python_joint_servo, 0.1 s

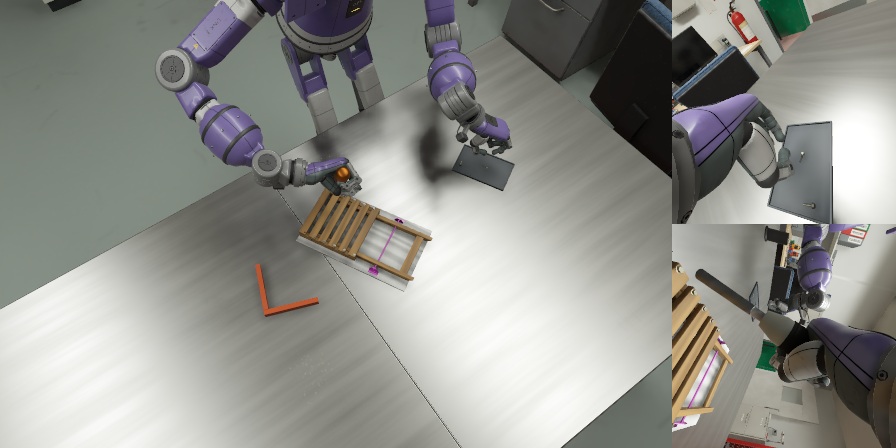R joints 6 64 -6 104 -30 38 10, 457 -269 159, 89 27 -36, -23 96 14, 0, tips 36 66 101, 20 37 70, 5 35 69, -9 32 63. L joints 41 4 -33 96 -29 -105 84, 492 125 56, 8 2 -100, -51 -86 -6, 4, tips 17 -33 106, 18 -61 108, 6 -44 74, -10 -40 66. Torso joints 459. Base. Camera 899 -590 1100, -39 22 -89, 55 84 -3
right.servo_j([0.105, 1.118, -0.109, 1.809, -0.521, 0.664, 0.167])
right.gripper.move(0.000)
right.move_thumb(0.036, 0.066, 0.101)
right.move_index(0.020, 0.037, 0.070)
right.move_middle(0.005, 0.035, 0.069)
right.move_ring(-0.009, 0.032, 0.063)
left.servo_j([0.715, 0.065, -0.583, 1.674, -0.505, -1.832, 1.459])
left.gripper.move(0.004)
left.move_thumb(0.017, -0.033, 0.106)
left.move_index(0.018, -0.061, 0.108)
left.move_middle(0.006, -0.044, 0.074)
left.move_ring(-0.010, -0.040, 0.066)
torso.move(0.459)
base.move(0.000, 0.000, 0.000)

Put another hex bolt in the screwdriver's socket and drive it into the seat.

right.servo_j([0.105, 1.124, -0.110, 1.811, -0.521, 0.661, 0.174])
right.move_thumb(0.034, 0.070, 0.098)
right.move_index(0.022, 0.045, 0.055)
right.move_middle(0.005, 0.045, 0.056)
right.move_ring(-0.011, 0.044, 0.053)
left.servo_j([0.712, 0.036, -0.576, 1.571, -0.536, -1.811, 1.524])
left.move_index(0.018, -0.060, 0.108)
